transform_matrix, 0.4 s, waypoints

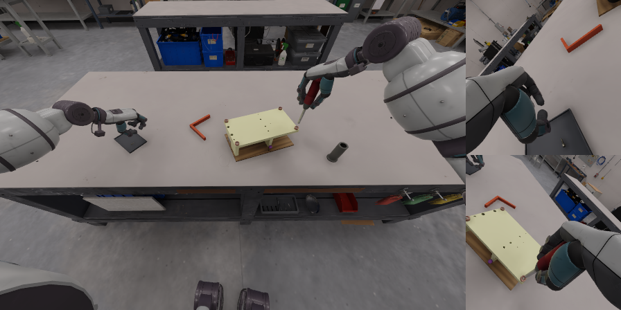R 767 -205 239, 0 -2 -100, 72 70 -1, 22, tips 20 36 153, 33 78 155, 9 77 154. L 697 553 47, 18 7 -98, -87 48 -13, 2, tips 24 -42 134, 27 -74 135, 9 -54 93. Base. Head 8 54. Camera 216 10 600, 58 8 -81, 14 -99 0
right matrix: -0.696 0.718 0.005 0.767 0.718 0.696 -0.018 -0.205 -0.016 -0.009 -1.000 0.239; gripper: 0.022; thumb: 0.020 0.036 0.153; index: 0.033 0.078 0.155; middle: 0.009 0.077 0.154
left matrix: -0.459 -0.870 0.181 0.697 -0.877 0.477 0.066 0.553 -0.144 -0.129 -0.981 0.047; gripper: 0.002; thumb: 0.024 -0.042 0.134; index: 0.027 -0.074 0.135; middle: 0.009 -0.054 0.093
base: 0.000 0.000 0.000
head: 0.140 0.942

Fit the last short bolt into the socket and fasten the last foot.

right matrix: -0.696 0.718 0.004 0.767 0.718 0.696 -0.017 -0.205 -0.015 -0.009 -1.000 0.240; gripper: 0.006; thumb: 0.025 0.063 0.144; index: 0.031 0.063 0.150; middle: 0.008 0.070 0.151
left matrix: -0.820 -0.572 0.010 0.675 -0.572 0.820 -0.033 0.575 0.011 -0.033 -0.999 0.038; thumb: 0.024 -0.042 0.133
head: 0.138 0.942
